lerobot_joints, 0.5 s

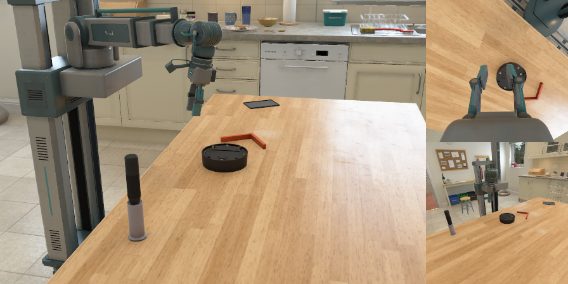R joints 29 94 67 67 -8 -102 114, 528 -301 235, -18 -5 -98, -57 82 6, 38. Torso joints 685. Base. Camera 954 -1681 674, -24 90 -36, 97 25 -2
{"j1.pos": 29.2, "j2.pos": 94.2, "j3.pos": 67.5, "j4.pos": 67.5, "j5.pos": -7.6, "j6.pos": -101.5, "j7.pos": 114.3, "grip.pos": 40, "t1.pos": 685.0, "forward.pos": 0.0, "left.pos": 0.0, "turn_left.pos": 0.0}

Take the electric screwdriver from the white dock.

{"j1.pos": 42.5, "j2.pos": 96.3, "j3.pos": 99.6, "j4.pos": 99.6, "j5.pos": -5.8, "j6.pos": -99.4, "j7.pos": 100.0, "grip.pos": 50, "t1.pos": 685.0, "forward.pos": 0.0, "left.pos": 0.0, "turn_left.pos": 0.0}
